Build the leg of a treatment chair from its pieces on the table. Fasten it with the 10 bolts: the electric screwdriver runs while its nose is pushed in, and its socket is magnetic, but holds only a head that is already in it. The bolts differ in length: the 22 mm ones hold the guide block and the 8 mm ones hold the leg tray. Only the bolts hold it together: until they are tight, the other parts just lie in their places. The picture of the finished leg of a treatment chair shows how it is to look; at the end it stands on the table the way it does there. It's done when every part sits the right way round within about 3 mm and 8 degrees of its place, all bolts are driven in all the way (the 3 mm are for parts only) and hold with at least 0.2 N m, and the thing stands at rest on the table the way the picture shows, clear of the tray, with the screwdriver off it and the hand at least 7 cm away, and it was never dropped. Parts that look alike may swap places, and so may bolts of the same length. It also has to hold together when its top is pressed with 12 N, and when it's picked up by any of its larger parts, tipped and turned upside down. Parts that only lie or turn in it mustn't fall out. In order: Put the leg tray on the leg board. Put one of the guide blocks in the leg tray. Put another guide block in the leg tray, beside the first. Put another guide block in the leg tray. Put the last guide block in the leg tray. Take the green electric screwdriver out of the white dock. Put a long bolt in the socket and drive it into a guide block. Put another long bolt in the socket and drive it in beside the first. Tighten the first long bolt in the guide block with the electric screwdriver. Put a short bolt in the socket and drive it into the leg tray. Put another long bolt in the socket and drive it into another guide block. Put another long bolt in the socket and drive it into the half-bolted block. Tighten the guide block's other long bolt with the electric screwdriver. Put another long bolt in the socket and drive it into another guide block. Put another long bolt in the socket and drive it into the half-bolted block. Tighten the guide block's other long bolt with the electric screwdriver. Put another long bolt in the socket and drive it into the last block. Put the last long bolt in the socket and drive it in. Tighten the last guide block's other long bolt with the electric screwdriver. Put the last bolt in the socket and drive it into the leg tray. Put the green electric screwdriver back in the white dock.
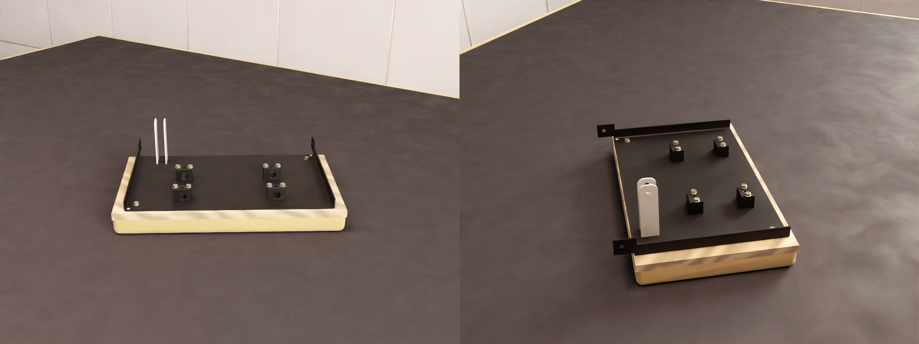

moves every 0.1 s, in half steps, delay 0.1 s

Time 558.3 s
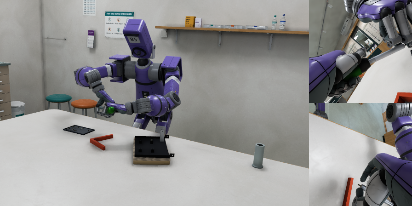C513 R438614640487591461594523523009t517529607i518562608m506543572r490540564e393573716 L439609609435574480576564487000t565405579i521470571m505472560r489475555e526597675

R499500506m500500502r500500501
R497494509t500501500
R500488510t500501500
R501484508
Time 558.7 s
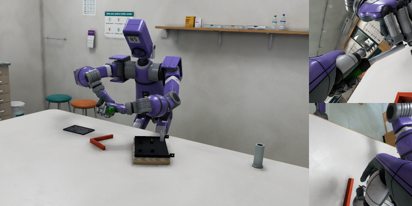C513 R438613641487591461594524523006t517531606i518562608m507543574r490540566e392573716 L439609609435574480576564488000t565405579i521470571m505472560r489475555e526597675

R501486506e494488503
hold
hold
hold
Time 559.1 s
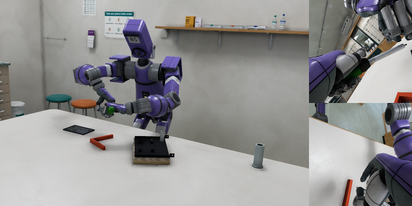C513 R438611642487591461594524523006t517532606i518562608m507543574r490540566e391571717 L439609609435574480576564488000t565405579i521470571m505472560r489475555e526597675

hold
hold
hold
hold
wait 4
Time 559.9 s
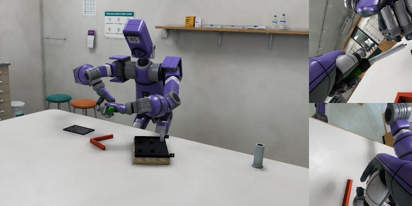C513 R438611642487591461594524523006t517532606i518562608m507543574r490540566e391571717 L439609609435574480576564488000t565405579i521470571m505472560r489475555e526597675

hold
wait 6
R498498502500502500500
R492498503502504500500 L503494495
R481498507506510497500 L507486491
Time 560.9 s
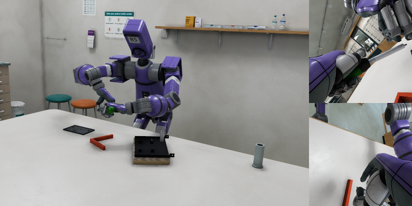C513 R438611642487591461595523522006t517532606i518562608m507543574r490540566e391571717 L439609609435574480576564488000t565405579i521470571m505472560r489475555e526597675

R459502511513522492500t500503499i500497499m500500499 L513470484498498498500
R436508515520532488500t501505498i501495498m500500497r500500497 L523454478495494497500e515468491
R412514519526540485500t501506498i501494498m500500497 L540436471489488494500
R402520521526542483500m500500497r500500497 L553432469484484491500
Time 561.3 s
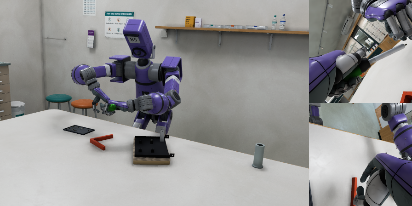C513 R428612645487595473598516508001t518535605i519559606m507543572r490540564e386572721 L443602605437574476577562488000t565405579i521470571m505472560r489475555e529591673

R396532522523542482500t499497502i499503502m500500502r500500503 L567438462480480487500
R396540520521540480500t499496502 L576442459478478488500
R406554518519538481500e475524533 L582450458477476486500
R418562516515534481500m500501502 L588456457475476484500
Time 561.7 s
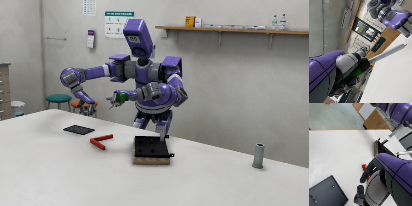C513 R408619650495600492598503481002t518534606i518560608m507543573r490540566e380577729 L457590596447573457583554491000t565405579i521470571m505472560r489475555e540587672

R437562511510524486500 L588464459475474482500e562476506
R459554507507516493500 L588472459477474482500
R480540503504508497500 L590478456478474479500
R492524501 L588486455478474477500
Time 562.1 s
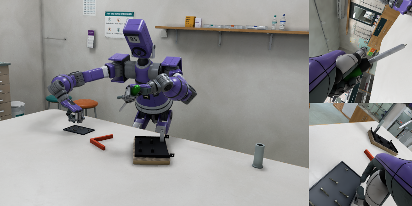C513 R396631653503600499594497465004t517534606i518561608m507544574r490540566e379582731 L476584586466569436590543498000t565405579i521470571m505472560r489475555e551583673

L586488455478472475500
R500502502 L580492456480472475500
L576496457481474475500
L572504457483474474500e517484503
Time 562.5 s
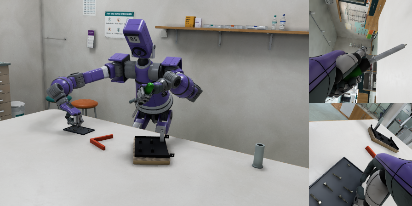C513 R396633653503600499594496465004t517534606i518561608m507544574r490540566e379582731 L494581576491562422595528511000t565405579i521470571m505472560r489475555e557580675

L570508458483472474500
L566512456485472474500
L562522457487472472500
L557530456489474471500
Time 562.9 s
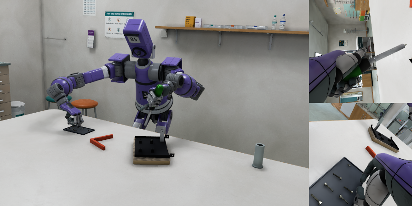C513 R396633653503600499594497465004t517534606i518561608m507544574r490540566e379583731 L509583566517552416596512527000t565405579i521470571m505472560r489475555e558579675

L551536455489474471500
L547542455489476473500
L538548461492478475500
L531552470494480479500
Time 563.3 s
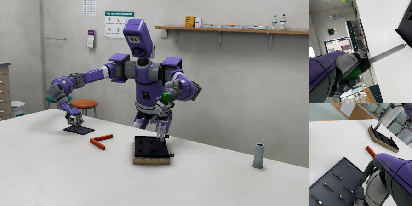C513 R396633653503600499594497465004t517534606i518561608m507544574r490540566e379583731 L520591557540539417591497542000t565405579i521470571m505472560r489475555e552580673

R500500500 L521550478498486486500
L514544487501492492500
L509530492
L506518497
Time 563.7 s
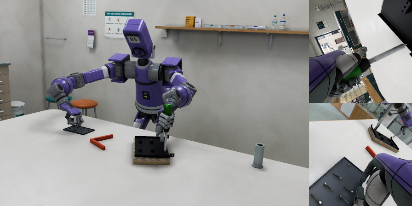C513 R396633653503600499594497465004t517534606i518561608m507544574r490540566e379583731 L525600553550533420586490550000t565405579i521470571m505472560r489475555e547582672

hold
L498502502
hold
hold
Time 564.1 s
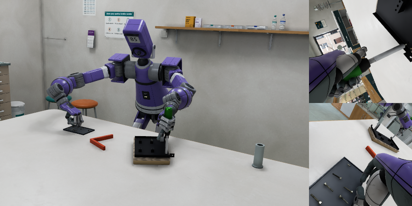C513 R396633653503600499594497465004t517534606i518561608m507544574r490540566e379583731 L525601553550533420586490550000t565405579i521470571m505472560r489475555e547583672

R500500500
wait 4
L500498500500500502500
hold
hold
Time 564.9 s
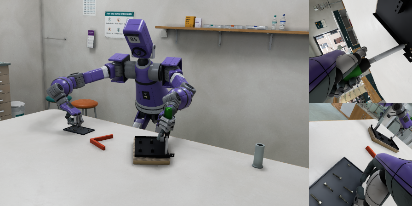C513 R396633653503600499594497465004t517534606i518561608m507544574r490540566e379583731 L526601553550533420586490550000t565405579i521470571m505472560r489475555e547583672

hold
hold
hold
hold
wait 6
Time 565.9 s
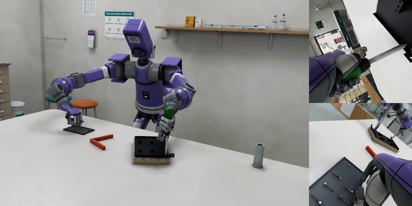C513 R396633653503600499594497465004t517534606i518561608m507544574r490540566e379583731 L526601553550533420586490550000t565405579i521470571m505472560r489475555e547583672

hold
hold
hold
hold
hold
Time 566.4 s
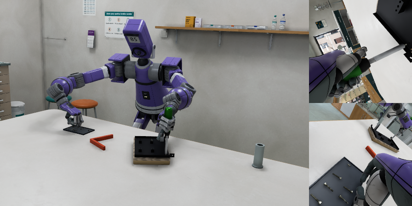C513 R396633653503600499594497465004t517534606i518561608m507544574r490540566e379583731 L526601553550533420586490550000t565405579i521470571m505472560r489475555e547583672

hold
L500502502
L500504502
L500506502
L500506502
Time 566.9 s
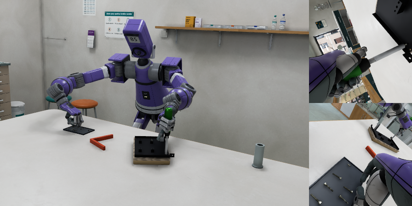C513 R396633653503600499594497465004t517534606i518561608m507544574r490540566e379583731 L526602553550533420586490550000t565405579i521470571m505472560r489475555e547583672

hold
L498502500
L498500500
hold
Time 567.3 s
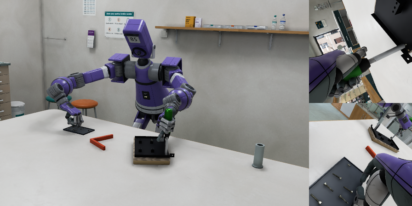C513 R396633653503600499594497465004t517534606i518561608m507544574r490540566e379583731 L525603553550533420586490550000t565405579i521470571m505472560r489475555e547584672

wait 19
L500506500
L500514500
L500522502
L500524502
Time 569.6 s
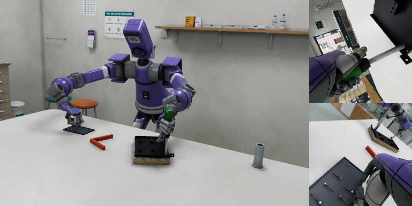C513 R396633653503600499594497465004t517534606i518561608m507544574r490540566e379583731 L526604553550533420586490550000t565405579i521470571m505472560r489475555e546584672

L500524500
L500516500
hold
hold
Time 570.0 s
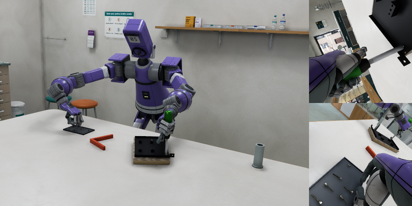C513 R396633653503600499594497465004t517534606i518561608m507544574r490540566e379583731 L526605553550534420586491550000t565405579i521470571m505472560r489475555e546585672

hold
hold
hold
hold
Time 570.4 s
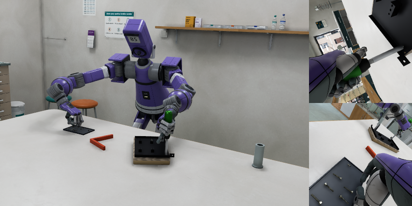C513 R396633653503600499594497465004t517534606i518561608m507544574r490540566e379583731 L526606553550534420586491550000t565405579i521470571m505472560r489475555e546585673

hold
hold
hold
hold
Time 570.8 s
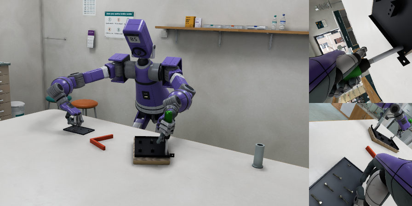C513 R396633653503600499594497465004t517534606i518561608m507544574r490540566e379583731 L526606553550534420586491550000t565405579i521470571m505472560r489475555e546585673

hold
Le490516504
L498514500
hold
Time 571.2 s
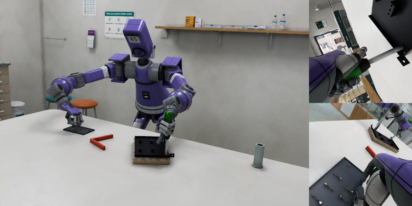C513 R396633653503600499594497465004t517534606i518561608m507544574r490540566e379582731 L526606553550534420586491550000t565405579i521470571m505472560r489475555e545586673

hold
L500514500
hold
L500516500
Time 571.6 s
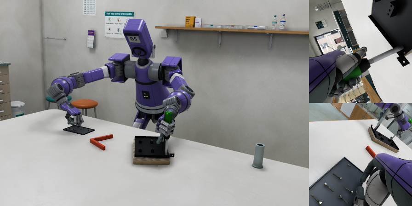C513 R396633653503600499594497465004t517534606i518561608m507544574r490540566e379582731 L526606553550534420586491550000t565405579i521470571m505472560r489475555e545586673

hold
hold
hold
hold
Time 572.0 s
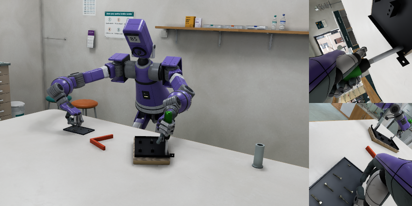C513 R396633653503600499594497465004t517534606i518561608m507544574r490540566e379582731 L526606553550534420586491550000t565405579i521470571m505472560r489475555e545586673

hold
hold
hold
L500516500
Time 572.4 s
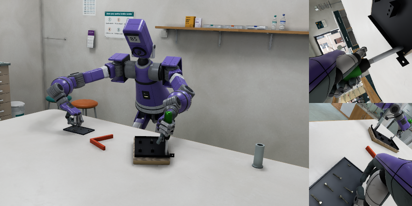C513 R396633653503600499594497465004t517534606i518561608m507544574r490540566e379582731 L526606553550534420586491550000t565404579i521470571m505472560r489475555e545586673

hold
hold
hold
hold
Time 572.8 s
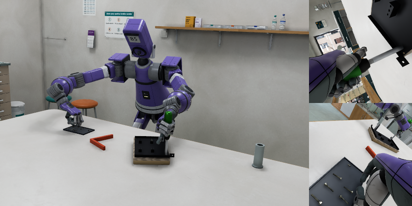C513 R396633653503600499594497465004t517534606i518561608m507544574r490540566e379582731 L526606553550534420586491550000t565404579i521470571m505472560r489475555e545586673

hold
hold
hold
hold
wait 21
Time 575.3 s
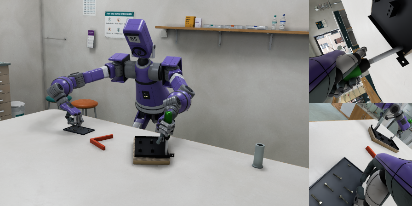C513 R396633653503600499594497465004t517534606i518561608m507544574r490540566e379582731 L526606553550534420586491550000t565404579i521470571m505472560r489475555e545586673

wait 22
R500504500
R499514506500504502500
R498524511501508504500
R496532515503510506500
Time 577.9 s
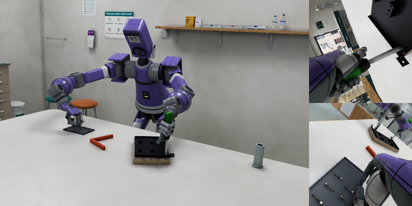C513 R396635654502600499593497463004t517534606i518561608m507544574r490540566e378583733 L526606553550534420586491550000t565404579i521470571m505472560r489475555e545586673

R498532514
R499526508
R498520502500502500500
R500514498
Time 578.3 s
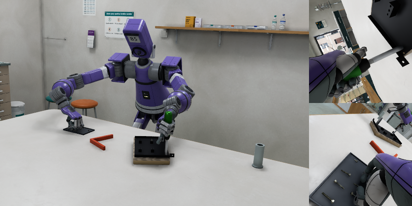C513 R395640657500600500592500460004t517534606i518561608m507544574r490540566e377586736 L526606553550534420586491550000t565404579i521470571m505472560r489475555e545586673

R502512500
hold
hold
hold
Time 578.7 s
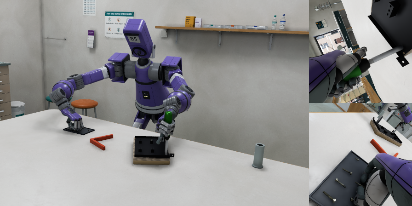C513 R396642657500600499591500459003t517534606i518560607m507544574r490540566e377586736 L526606553550534420586491550000t565404579i521470571m505472560r489475555e545586673

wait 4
Ri500501501
Rt501499500
hold
Rt500501500i500500501
R500506500t500504499i500498499m500500499r500500499
R500508500t500506498i501495498m500500497r500500497
Rt500506498i501495498
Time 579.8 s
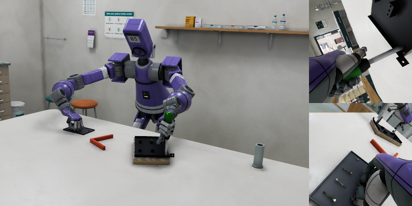C513 R396642657500600499591499459001t518535606i518559607m507544574r490540566e377586736 L526606553550534420586491550000t565404579i521470571m505472560r489475555e545586673

Rt500504498m500500497r500500497
Ri500498500m500500497r500500497
Rt500501500m500500497r500500497
Rt500502500i500498500m500500497r500500497
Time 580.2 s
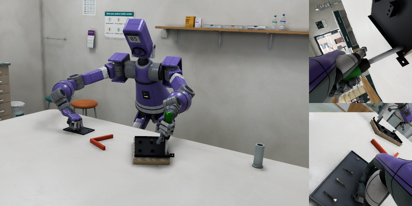C513 R396642657500600500591500459000t518540603i519555605m507544570r490541561e377586736 L526606553550534420586491550000t565404579i521470571m505472560r489475555e545586673

R498506498m500500497r500501497
Rt500503499i500497500m500500497r500501497
Rm500500497
Rt500503499m500500497r500501498
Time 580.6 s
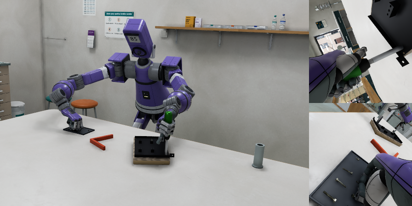C513 R396642657500600499591499459000t518540604i519554606m507544566r490541558e377586736 L526606553550534420586491550000t565404579i521470572m505472560r489475555e545586673

Rt500504499m500501498
Rm500501498r500501499
Ri500496499 L500516498
Ri501496499
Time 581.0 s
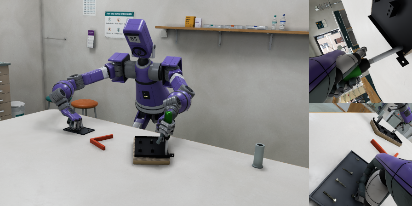C513 R396642657500600499591499459000t518541605i519554606m507545563r490543556e377586736 L526606553550534420586491550000t565404579i521470571m505472560r489475555e545586673

hold
hold
hold
hold
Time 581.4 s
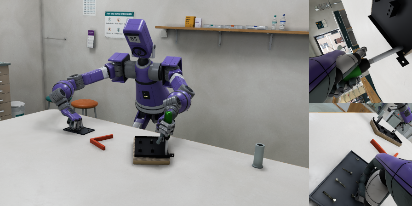C513 R396642657500600499591499459000t518541605i520554606m507545562r490543556e377586736 L526606553550534420586491550000t565404579i521470571m505472560r489475555e545586673

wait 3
L500510500
L500504500
L500500498
L500498498
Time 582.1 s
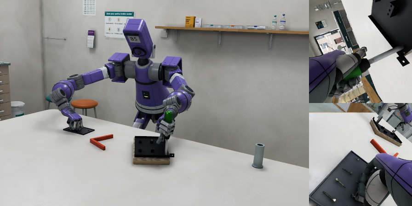C513 R396642657500600499591499459000t518541605i520554606m507545562r490543556e377586736 L526606553550534420586491550000t565404579i521470572m505472560r489475555e545586673

hold
L498504500
L498510500
L500516500
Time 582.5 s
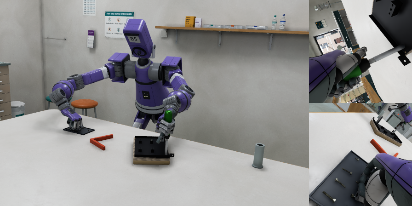C513 R396642657500600499591499459000t518541605i520554606m507545562r490543556e377586736 L526605553550534420586490550000t565404579i521470572m505472560r489475555e545586673

L500520498
L500520498
Rt501504498
hold
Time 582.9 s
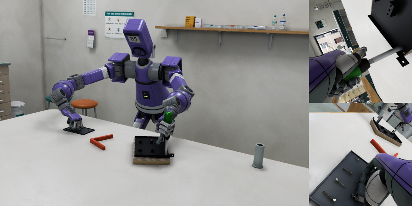C513 R396642657500600499591499459000t518541605i520554606m507545562r490543556e377586736 L526606553550534420586491550000t565404579i521470571m505472560r489475555e545586673

hold
hold
hold
hold
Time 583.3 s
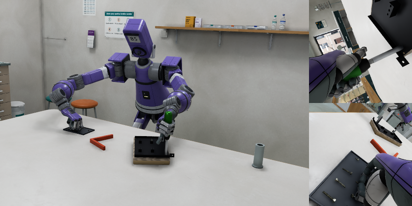C513 R396642657500600499591499459000t518541605i520554606m507545562r490543556e377586736 L526606553550534420586491550000t565404579i521470571m505472560r489475555e545586673

hold
hold
hold
hold
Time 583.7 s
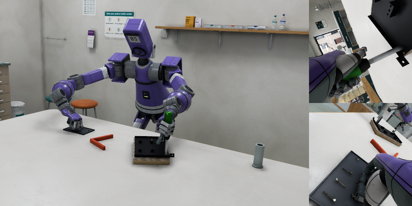C513 R396642657500600499591499459000t518541605i520554606m507545562r490543556e377586736 L526606553550534420586491550000t565404579i521470571m505472560r489475555e545586673

hold
hold
hold
hold
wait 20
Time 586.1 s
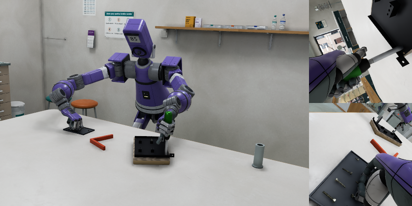C513 R396642657500600499591499459000t518541605i520554606m507545562r490543556e377586736 L526606553550534420586491550000t565404579i521470571m505472560r489475555e545586673

hold
hold
Ri500497499
hold
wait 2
